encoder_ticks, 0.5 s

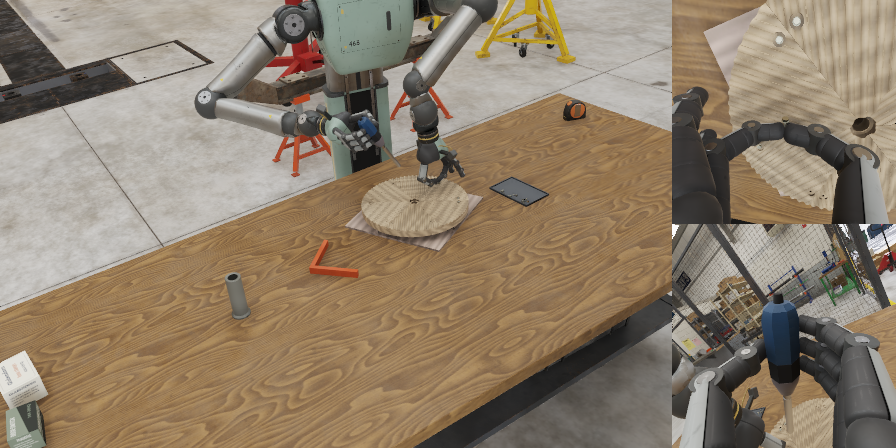R joints 11 61 -47 129 28 -9 164, 565 -157 1063, 86 49 14, 49 -72 -49, 25, tips 0 -23 145, 23 20 147, 0 19 146, -23 19 146. L joints 102 3 -127 90 -61 10 -75, 518 51 829, 3 13 -99, 33 -94 -12, 0, tips 0 9 128, 23 -78 145, 0 -6 131, -23 -78 145. Torso joints 725. Base. Camera 2112 -591 1801, -83 17 -53, 27 96 -11
2168,2747,1513,3512,2369,1947,3910,25,0,-23,145,23,20,147,0,19,146,-23,19,146,3207,2085,600,3071,1353,2157,1190,0,0,9,128,23,-78,145,0,-6,131,-23,-78,145,725,0,0,2048

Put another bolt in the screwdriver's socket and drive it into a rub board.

2168,2746,1513,3513,2370,1945,3909,10,0,9,129,23,2,140,0,1,139,-23,1,140,3253,2167,651,3144,1322,2159,1311,0,0,2,124,23,-78,145,0,6,123,-23,-78,145,725,0,0,2048
